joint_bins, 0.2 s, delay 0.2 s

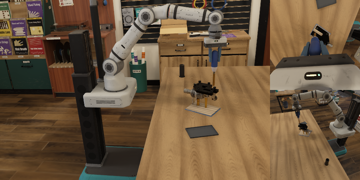R joints 13 35 64 -1 81 -109, 677 -143 329, 1 -2 -100, -99 -11 0, 34. Torso joints 455. Base. Camera 529 -1617 758, -19 91 -38, 98 18 -7

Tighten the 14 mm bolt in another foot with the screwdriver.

126 129 128 128 127 130 1 128 128 128 128
